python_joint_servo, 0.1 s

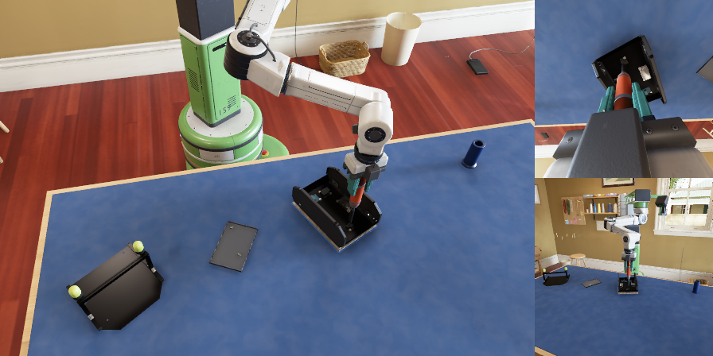R joints 63 87 -104 99 85 -78 59, 843 -204 942, -1 0 -100, -37 -93 1, 30. Torso joints 472. Base. Camera 1223 -874 1819, -49 44 -75, 67 74 0
arm.servo_j([1.105, 1.517, -1.810, 1.734, 1.478, -1.356, 1.028])
arm.gripper.move(0.030)
torso.move(0.472)
base.move(0.000, 0.000, 0.000)

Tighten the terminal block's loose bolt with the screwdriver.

arm.servo_j([1.104, 1.514, -1.811, 1.732, 1.476, -1.354, 1.026])
arm.gripper.move(0.000)
